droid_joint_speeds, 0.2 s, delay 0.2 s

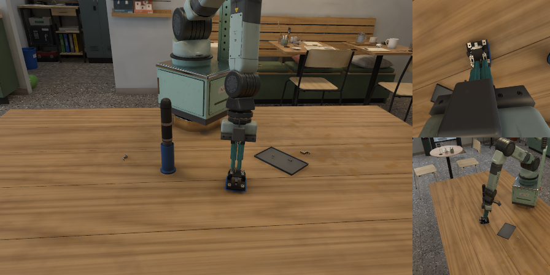R joints -66 51 -7 116 -13 3 43, 245 359 60, 17 12 -98, 53 -85 -1, 6. Camera 868 742 508, -70 -55 -45, -63 77 3

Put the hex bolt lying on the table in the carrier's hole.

[0.42, 0.03, 0.38, -0.28, 0.10, 0.58, -0.30, 1.00]
